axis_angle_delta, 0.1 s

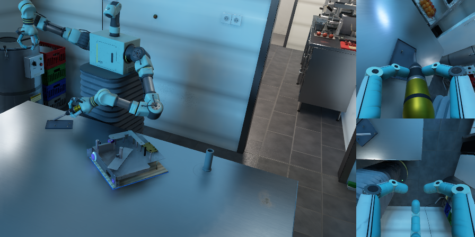R 355 -370 348, 0 0 -100, -34 -94 0, 36, tips 0 -26 133, 23 13 133, -22 13 133. L 441 36 92, 28 -79 -54, -5 -58 82, 28, tips 0 22 132, 16 -12 131, -22 -8 131. Base. Camera 1734 1353 1025, -80 -39 -46, -49 86 11

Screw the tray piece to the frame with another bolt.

right position: 0.0 0.0 0.0; rotation: -0.62 0.75 0.22 0.1; gripper: 3.6; thumb: 0.0 0.0 0.0; index: 0.1 0.0 0.0; middle: 0.0 0.0 0.0
left position: -0.2 0.9 -1.1; rotation: -0.91 -0.41 0.08 6.5; gripper: 1.3; thumb: 0.0 -1.5 -0.9; index: -2.0 1.4 -1.8; middle: 2.3 1.0 -1.6
base: 0.0 0.0 0.0
